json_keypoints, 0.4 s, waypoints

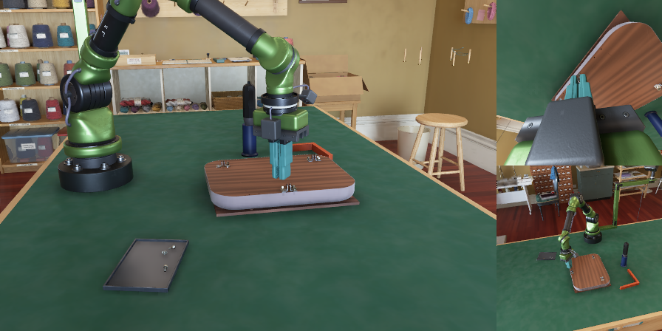R 396 -266 86, 4 4 -100, -74 68 0, 5. Camera 200 -1078 375, 15 94 -32, 99 -16 -1
{"arm": {"points": [390.9, -270.5, 205.6, 404.9, -274.2, 85.8, 386.3, -257.1, 85.7]}}

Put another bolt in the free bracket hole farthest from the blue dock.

{"arm": {"points": [390.4, -276.7, 196.3, 406.8, -276.4, 76.7, 387.4, -260.6, 76.7]}}
